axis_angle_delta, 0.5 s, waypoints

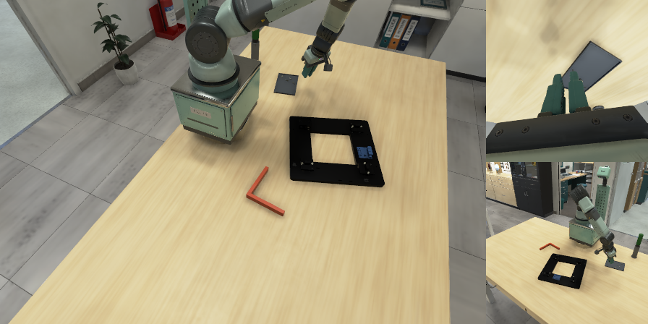R 225 345 94, -25 20 -95, -61 -79 -1, 12. Camera 394 -654 743, -26 55 -79, 91 42 -1

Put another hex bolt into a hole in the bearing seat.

position: -7.8 5.3 -3.6; rotation: 0.58 0.60 -0.56 25.2
